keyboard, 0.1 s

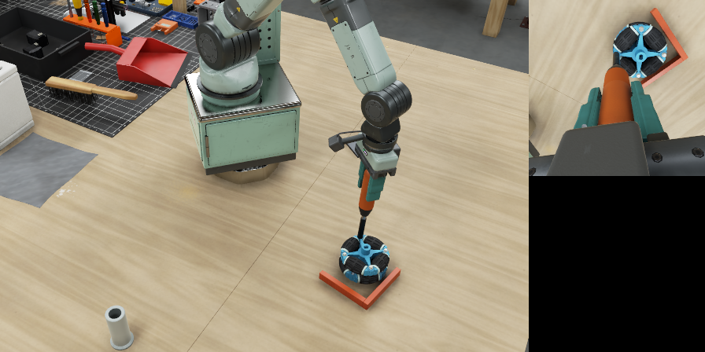R 224 872 944, -3 100 2, 29 3 -96, 33. Camera 1082, 0 66 75, 100 0 0

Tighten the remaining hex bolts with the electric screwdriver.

> d1 s5 i2 x10
